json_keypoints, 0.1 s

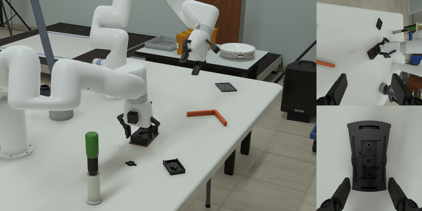R 411 -59 38, -2 14 -99, 99 12 0, 78. L 465 247 230, 0 -71 -71, -26 -68 68, 89. Camera 1199 -1410 786, -43 82 -37, 88 47 2
{"right": {"points": [413.0, -75.5, 156.7, 361.9, -65.0, 37.9, 459.4, -52.9, 37.7]}, "left": {"points": [464.9, 331.8, 314.6, 450.7, 209.6, 267.2, 478.7, 284.0, 192.5]}}

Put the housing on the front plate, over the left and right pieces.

{"right": {"points": [413.0, -75.5, 163.2, 361.9, -65.0, 44.4, 459.4, -52.9, 44.2]}, "left": {"points": [464.9, 331.6, 314.6, 450.8, 209.5, 267.2, 478.8, 283.8, 192.6]}}
